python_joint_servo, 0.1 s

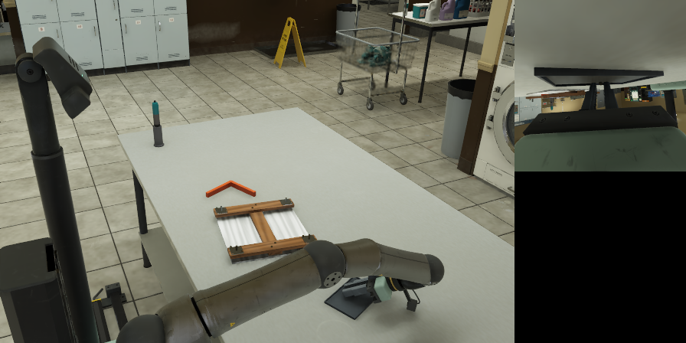R joints 1 72 8 47 32 104 43, 608 158 19, -62 58 -53, -68 -73 0, 13. Torso joints 404. Base. Camera -45 -717 919, 35 82 -45, 92 -40 0
arm.servo_j([0.015, 1.258, 0.147, 0.817, 0.561, 1.810, 0.752])
arm.gripper.move(0.013)
torso.move(0.404)
base.move(0.000, 0.000, 0.000)

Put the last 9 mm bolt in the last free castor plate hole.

arm.servo_j([0.015, 1.256, 0.148, 0.821, 0.561, 1.808, 0.751])
arm.gripper.move(0.000)
